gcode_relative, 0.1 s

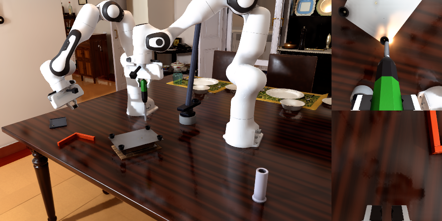R 440 -479 128, -19 51 -84, 98 13 -14, 10. L 307 -49 289, 3 1 -100, 23 -97 0, 28. Camera 1250 854 632, -73 -59 -35, -63 78 -2

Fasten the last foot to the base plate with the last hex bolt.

T1 G91 G1 X12.0 Y-20.2 Z-6.2 A-4.9 B-1.6 C1.1 S9.9
T2 G91 G1 X-0.5 Y0.6 Z-0.8 A0.0 B0.0 C0.0 S0.0
